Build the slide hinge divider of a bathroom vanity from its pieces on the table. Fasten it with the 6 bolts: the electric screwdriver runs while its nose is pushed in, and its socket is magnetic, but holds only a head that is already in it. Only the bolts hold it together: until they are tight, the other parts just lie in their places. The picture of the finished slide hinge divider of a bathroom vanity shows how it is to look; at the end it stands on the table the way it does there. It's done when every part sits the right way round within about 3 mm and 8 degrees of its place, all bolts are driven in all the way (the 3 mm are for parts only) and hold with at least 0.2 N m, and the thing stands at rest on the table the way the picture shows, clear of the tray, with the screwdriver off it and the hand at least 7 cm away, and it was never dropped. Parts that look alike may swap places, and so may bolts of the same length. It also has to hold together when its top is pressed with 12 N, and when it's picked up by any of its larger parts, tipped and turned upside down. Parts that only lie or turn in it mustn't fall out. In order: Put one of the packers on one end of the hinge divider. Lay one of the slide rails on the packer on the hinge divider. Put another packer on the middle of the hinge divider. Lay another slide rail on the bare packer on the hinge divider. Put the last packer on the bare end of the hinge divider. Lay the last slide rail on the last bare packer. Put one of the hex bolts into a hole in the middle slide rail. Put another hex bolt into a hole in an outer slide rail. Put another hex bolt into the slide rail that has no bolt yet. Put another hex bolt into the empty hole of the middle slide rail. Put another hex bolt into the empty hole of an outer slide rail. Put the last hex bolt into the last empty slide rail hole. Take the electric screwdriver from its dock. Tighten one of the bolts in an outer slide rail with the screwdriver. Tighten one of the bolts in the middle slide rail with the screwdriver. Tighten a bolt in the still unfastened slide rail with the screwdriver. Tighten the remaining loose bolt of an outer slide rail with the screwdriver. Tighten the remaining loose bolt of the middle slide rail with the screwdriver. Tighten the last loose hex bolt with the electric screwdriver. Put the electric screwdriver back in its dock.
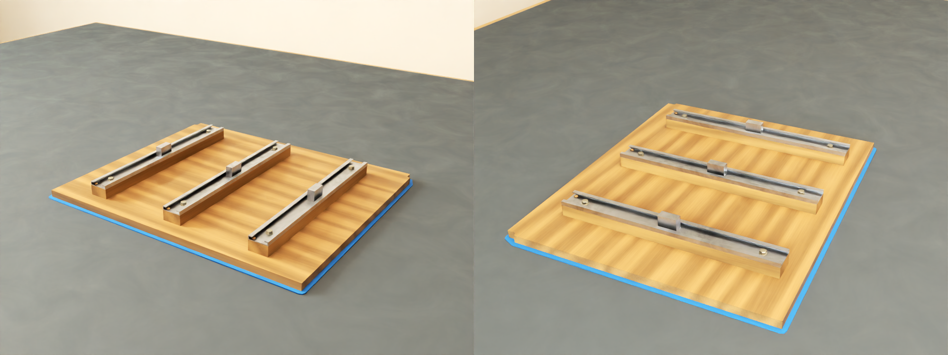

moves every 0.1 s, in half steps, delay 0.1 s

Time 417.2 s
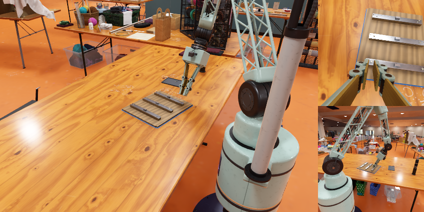C530 R535663566470588463425502566013e573481548

hold
hold
hold
hold
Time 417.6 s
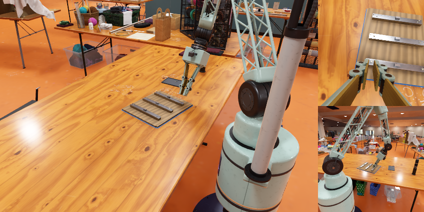C530 R535663566470588463425502566013e573481548

hold
hold
hold
hold
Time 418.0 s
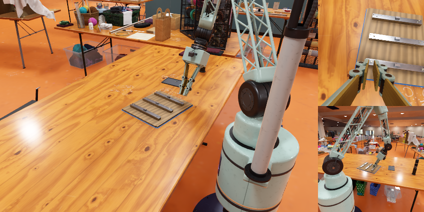C530 R535663566470588463425502566013e573481548

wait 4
R498500501500500500517
R499498511501500498500
R499498523503502497500
R496500543506502494500
R495502560508504491500
